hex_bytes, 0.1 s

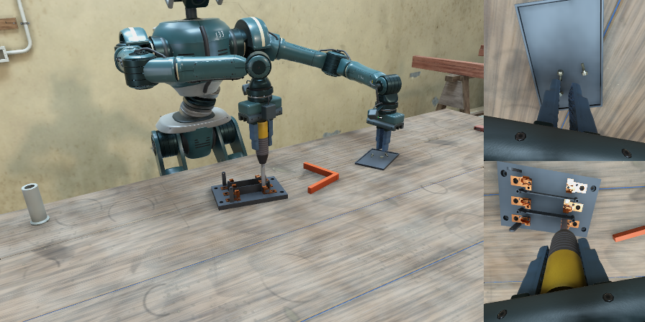R 32 366 961, 0 100 0, 81 0 58, 35. L 443 488 1187, 0 100 0, -52 0 86, 13. Base. Camera 529, -2 40 92, 100 6 0

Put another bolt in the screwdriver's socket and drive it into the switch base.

800800800800800800D0E800800800800800800E24800800800
